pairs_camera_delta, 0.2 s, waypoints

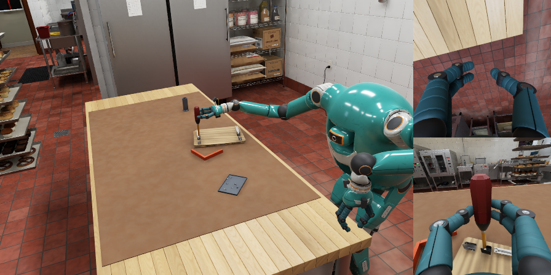R -49 -129 1915, -94 28 -17, -28 -41 87, 24, tips 0 -21 145, 12 21 146, -12 21 146. L 487 290 1076, 7 89 45, 100 -9 2, 29, tips 0 24 145, 12 -22 146, -12 -23 146. Base. Camera 1669, -7 -89 -45

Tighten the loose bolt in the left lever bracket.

R: position x=+0 y=-9 z=-5 grip=-15 thumb thumb_x=+0 thumb_y=+22 thumb_z=-9 index index_x=+0 index_y=-18 index_z=-7 middle middle_x=+0 middle_y=-17 middle_z=-6 | L: position x=+0 y=+0 z=+0 rotation rx=+0.1 ry=+0.0 rz=+0.0 thumb thumb_x=+0 thumb_y=+0 thumb_z=+0 index index_x=+0 index_y=-1 index_z=+0 middle middle_x=+0 middle_y=+0 middle_z=+0 | base forward=+0 left=+0 turn_left=+0.0
